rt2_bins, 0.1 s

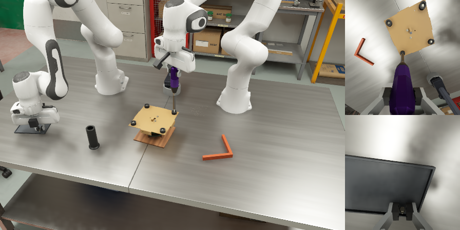R 491 -529 776, 0 0 -100, -32 95 0, 10. L 325 89 1074, 0 0 -100, -51 -86 0, 34. Camera 1357 329 1653, -77 -19 -61, -24 97 1

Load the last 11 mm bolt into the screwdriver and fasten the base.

0 128 128 128 128 128 128 255 128 128 128 128 128 128 255
